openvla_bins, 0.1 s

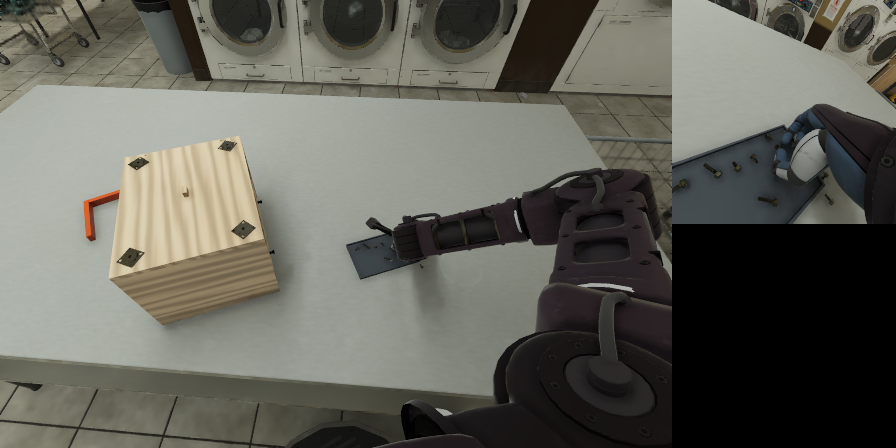R 147 43 761, -21 47 86, 60 -63 49, 2, tips 15 29 91, 15 50 92, 5 37 62, -8 34 55, -18 33 50. Base. Head -26 51. Camera 629, 0 -62 -78

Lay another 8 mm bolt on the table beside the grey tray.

127 129 129 128 128 128 5 128 128 128 128 128 128 128 128 128 128 128 128 128 128 128 128 128 128 128 128
